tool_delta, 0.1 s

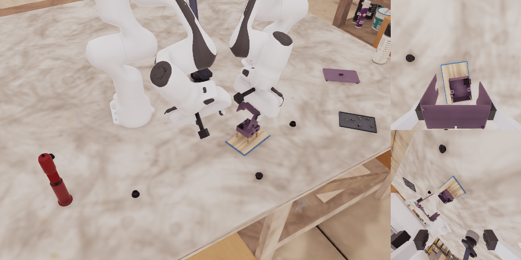R 44 720 798, 49 82 30, -86 51 1, 79. L 197 768 889, -27 95 -13, -57 -5 82, 75. Camera 1705, 0 70 72, 100 0 0

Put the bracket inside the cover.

R500502496488504486500 L497501501500496517491
